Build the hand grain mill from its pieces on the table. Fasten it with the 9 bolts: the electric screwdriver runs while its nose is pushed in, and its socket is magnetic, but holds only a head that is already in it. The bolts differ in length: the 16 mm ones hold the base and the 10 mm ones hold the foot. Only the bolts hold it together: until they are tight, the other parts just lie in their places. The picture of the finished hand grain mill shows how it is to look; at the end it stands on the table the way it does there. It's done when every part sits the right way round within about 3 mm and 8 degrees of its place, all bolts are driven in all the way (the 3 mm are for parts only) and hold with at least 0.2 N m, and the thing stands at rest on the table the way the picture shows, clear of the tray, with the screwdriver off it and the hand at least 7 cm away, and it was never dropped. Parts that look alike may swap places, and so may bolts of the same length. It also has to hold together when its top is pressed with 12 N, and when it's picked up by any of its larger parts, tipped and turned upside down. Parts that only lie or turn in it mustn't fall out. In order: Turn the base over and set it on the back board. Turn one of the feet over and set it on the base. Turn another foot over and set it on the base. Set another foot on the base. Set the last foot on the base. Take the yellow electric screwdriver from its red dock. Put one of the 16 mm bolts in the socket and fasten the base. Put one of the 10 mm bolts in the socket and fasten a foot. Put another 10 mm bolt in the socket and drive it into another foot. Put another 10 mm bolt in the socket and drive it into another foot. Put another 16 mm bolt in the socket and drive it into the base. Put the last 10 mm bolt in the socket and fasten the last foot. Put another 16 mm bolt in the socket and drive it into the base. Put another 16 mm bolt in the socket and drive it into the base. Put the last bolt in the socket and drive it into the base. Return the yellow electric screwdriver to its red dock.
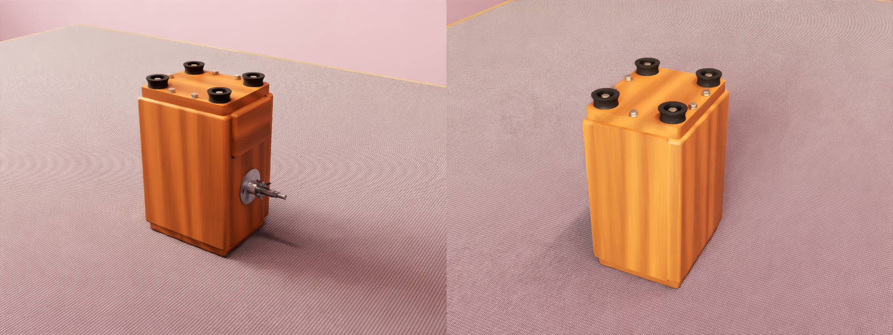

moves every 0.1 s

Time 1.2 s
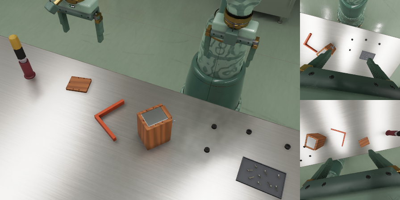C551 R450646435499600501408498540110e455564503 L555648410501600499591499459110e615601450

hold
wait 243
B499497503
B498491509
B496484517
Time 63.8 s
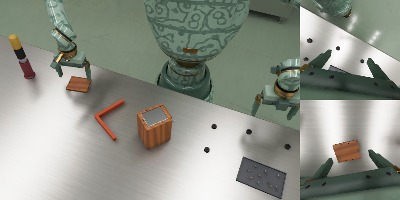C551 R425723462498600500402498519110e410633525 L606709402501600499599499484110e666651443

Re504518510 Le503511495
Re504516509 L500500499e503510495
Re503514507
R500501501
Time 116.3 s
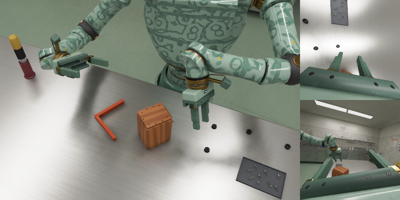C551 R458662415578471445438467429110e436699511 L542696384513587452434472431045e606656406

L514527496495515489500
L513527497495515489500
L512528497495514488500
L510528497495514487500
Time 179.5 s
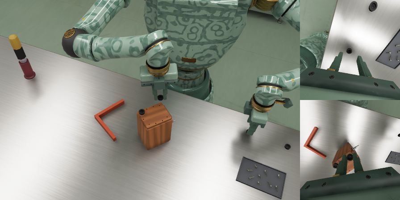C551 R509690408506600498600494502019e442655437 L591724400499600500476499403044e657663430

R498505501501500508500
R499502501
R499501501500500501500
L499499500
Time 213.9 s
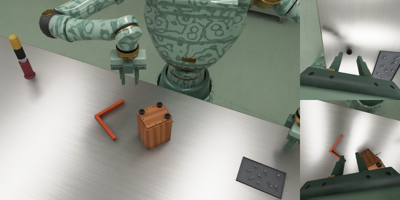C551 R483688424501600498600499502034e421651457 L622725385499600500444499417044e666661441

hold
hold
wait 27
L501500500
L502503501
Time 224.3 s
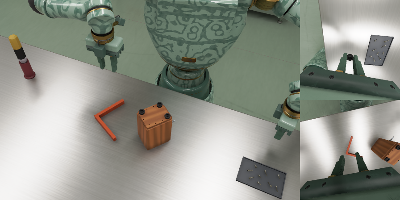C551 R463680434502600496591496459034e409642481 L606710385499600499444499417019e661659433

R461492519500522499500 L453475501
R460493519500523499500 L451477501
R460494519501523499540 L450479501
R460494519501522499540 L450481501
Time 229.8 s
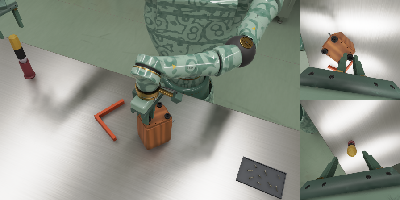C551 R372677479507599493437499422076e416626537 L499691387499600500444499417019e565645414

L504509497
L503509498
L502507500
L500505500
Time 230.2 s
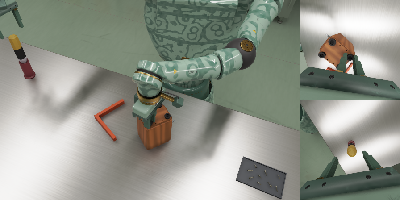C551 R372677479507599493437499422076e416626537 L500695387500600500444500417019e566647414

L500503500
L500502501
hold
hold
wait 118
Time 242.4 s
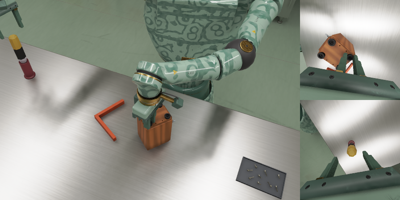C551 R372677479507599493437499422076e416626537 L500696387500600500444499417019e566648414

L500500500500500500515
hold
hold
hold
R501501500500501500500
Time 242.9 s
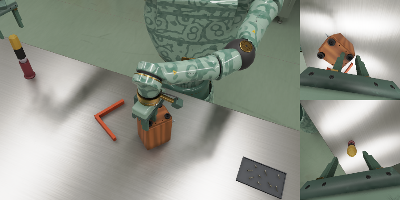C551 R372677479507599493437499422076e416626537 L500696386500600500444500417034e566648414

R501502498500502500500 L501498500
R502505496500503500500 L501494500
R502508495500505500500e499505499 L501488500
R502513495500507500500 L505482499
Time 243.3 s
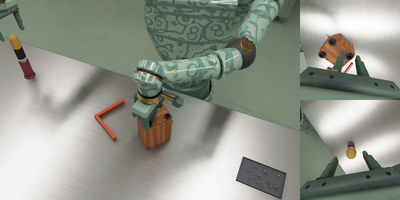C551 R372679478507599492434499425076e415627536 L500693386500600500444499417034e566646414

R502517495500509500500 L511476497
R503520496500510500500 L521476493500501500500
R502521497500511500500 L532479489
R501522499500511500500 L542487486500501500500
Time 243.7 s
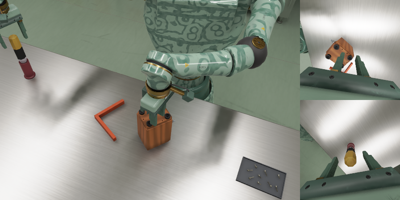C551 R373688476506599491424499435076e415628536 L508684384499600499444499417034e574642410

R500522500500511500500 L549496485
R500520500500510501500 L552503485501502500500
R500516500500508501500 L553506485
R501512500499506500500 L554509484501501499540
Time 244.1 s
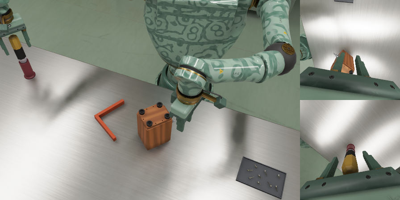C551 R373696475505599491416499446076e415629536 L528684377499600499442499419034e594644405

R500508500499505500500 L554512484500501499540
R500505500 L553513485500502499540
L553513485500502500540
R500500501500500500460 L552514484501501500540e536516507
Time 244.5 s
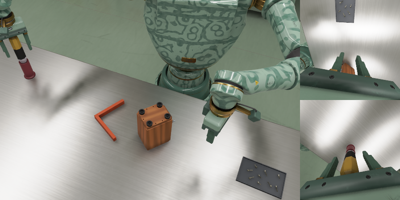C551 R373699475504599490413499450076e415629536 L550689370499600499440499420052e612649405

R501499501500500500460 L551515484501501500540
R500499501500500500460 L551516484500501499536
R500499500500500500461 L550515484
L551516484500501499500
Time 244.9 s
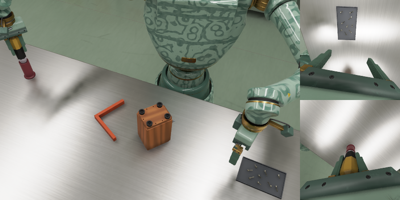C551 R373699475504599490413499450034e415629536 L571696363499600500439499421110e625655409

L550518485500501500500
L547520487500501500500
L541519489500501500500
L530515491
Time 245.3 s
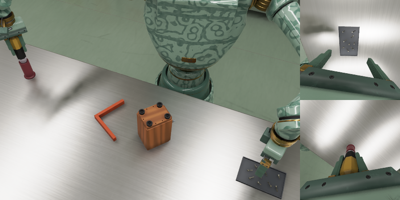C551 R373699475504599490413499450034e415629536 L590704357499600501438500422110e634659413

L520511494
L511506497499500499500
hold
hold
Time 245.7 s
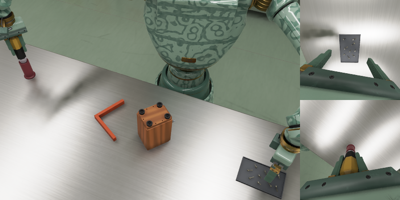C551 R373699475504599490413499450034e415629536 L596707355500600500437500422110e636661414

hold
hold
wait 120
R500496500 L501500500500502500500
R500491500 L501502499500504500500
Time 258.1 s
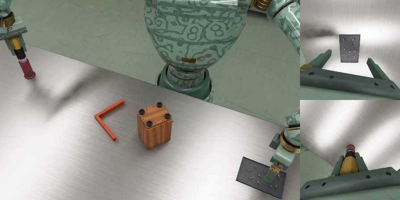C551 R373699475504599490413499450034e415629536 L596707355500600500437500423110e636661414

R500482501e501500503 L501506499500507500500
R501473502 L501510499500510501460
R501466501 L502513498500513501460
R501463499 L502517498500516500460
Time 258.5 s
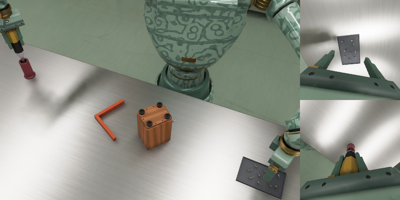C551 R373689475504599490413499450034e416627537 L597711354499600501427500432076e634663415

R500464495 L501520498500518500460
R501467490 L501520499499518500460
R506473482500501500500 L501520499499518500472
R513479474500502500500 L501520499500518500500
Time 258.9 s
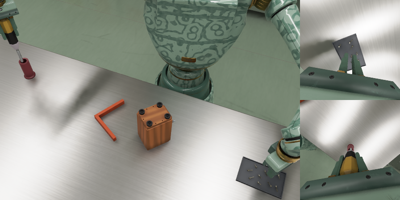C551 R374676471504599490413499451034e415624534 L597719353500600501412500453010e632668416

R523487469500502500500e494502487 L501517499500515500500
R532491466500502500500 L501514500499512500500
R539493467500502500500 L501510501499509500500
R544494469500502500500 L500507500500506500500
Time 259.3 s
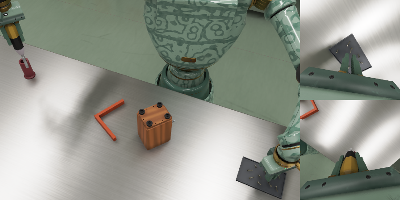C551 R386672457503599490411499454034e412625529 L597725353500600501404500470010e631671417

R546494472499502500500 L500503500500503500500
R547494473499503499500
R547494475e493508481
R547494475500502499500
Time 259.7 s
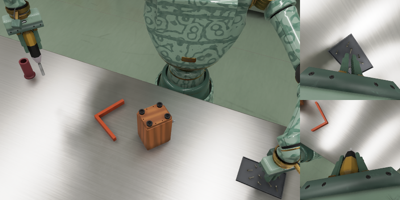C551 R404670445503599489410498457034e410626523 L597726353500600501404500473010e631671417

R548493475500502500500
R549494477500503500500
R549494478
R549494478500502499500
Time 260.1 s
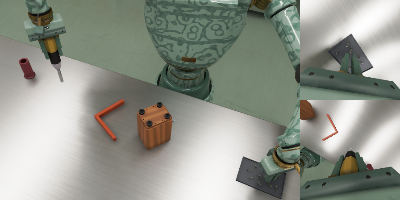C551 R424668435502599489408498460034e407633509 L597726353500600501404500473010e630671417

R550494478500502499500
R550494478499503499500
R550494478499503500500e507509448
R549494480500503500500e509496453
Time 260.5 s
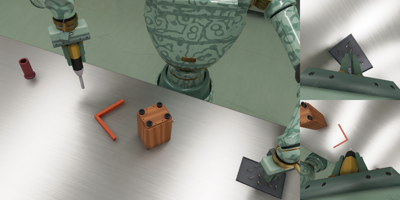C551 R442666426503599488407498463034e408643487 L597726353500600501404500473010e631671416

R550494480e512490454
R550494480500502499500
R551494481500503499500
R551494482500503499500
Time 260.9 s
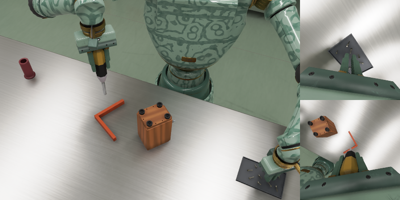C551 R465664416502599489406498467034e414639467 L597726353500600501404500473010e631671417

R552494483500503499500
R552493484500503499500
R551493484
R551492485499502499500
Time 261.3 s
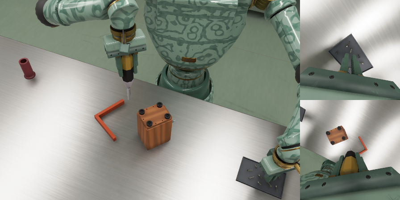C551 R487662409502599489405498470034e426634449 L597726353500600501404500473010e631671417

R552492487499503499500e538489466
R552491488500503499500
R553490490500503499500
R551488492e543486476
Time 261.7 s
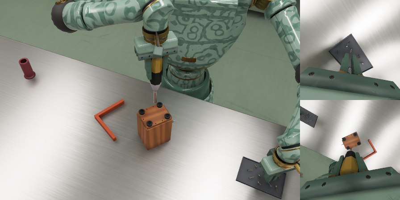C551 R508659403502599489404499473034e443628436 L597726353500600501404500473010e630671417

R545488496499502499500
R538489499500502499500
R528491502500502499500
R518493503
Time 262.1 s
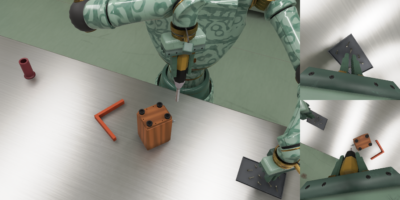C551 R525655402501599488403499476034e457622430 L597726353500600501404500473010e631671416

R508496502
R502498501
hold
hold
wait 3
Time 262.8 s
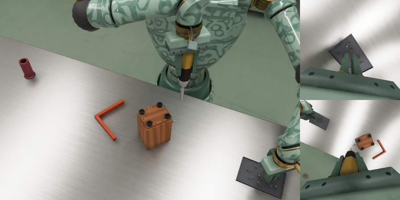C551 R527655402502599488403499476034e458622429 L597726353500600501404500473010e631671416

hold
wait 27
L501500499
L501501498
L501503497
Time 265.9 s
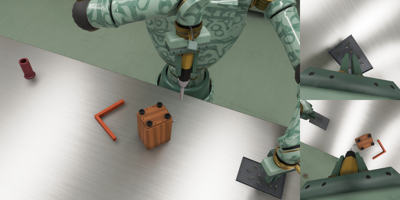C551 R527655402502599488403499476034e458622429 L598727352500600501404500473010e630671416

L501506497
L501507498
L501507499
L500506500
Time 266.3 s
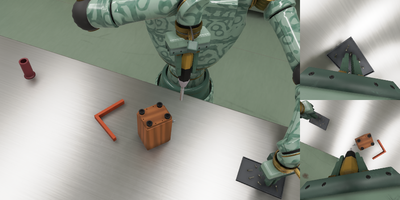C551 R527655402502599488403499476034e458622429 L598730351500600501404500473010e629672416

L500505501
L500503501
L500502501
hold
hold
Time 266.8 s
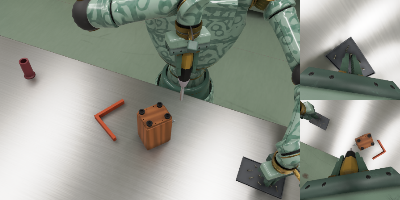C551 R527655402502599488403499476034e458622429 L598732351500600501404500473010e628673416

L500501500500501500497
hold
L500501501500500500497
hold
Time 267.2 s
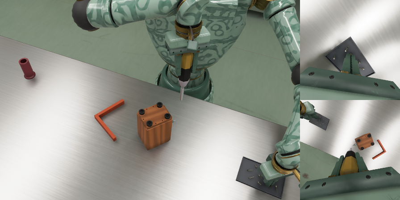C551 R527655402502599488403499476034e458622429 L598732351500600501404500474002e628673416

hold
hold
hold
L501501501500500500504
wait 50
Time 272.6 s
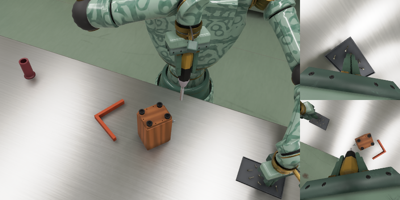C551 R527655402502599488403499476034e458622429 L598732351500600501404500474002e628673416

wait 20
L501500501500500500490
L501499501
L501497501
L500492503498502500500
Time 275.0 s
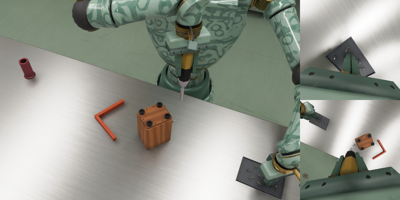C551 R527655402502599488403499476034e458622429 L598731351500600501404500474002e629673416

L499486505496504500500
R500498501 L498482510494506501500
L497480515492509503500
L494480520490511503500
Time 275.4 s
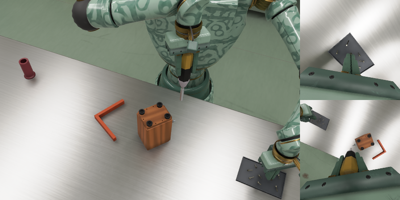C551 R527655402502599488403499476034e458622429 L597726354499600494402497480002e637673420

L489480524488513504500
L484482527488514504500e525506522
L480484529488514505500
L477486530488513505500
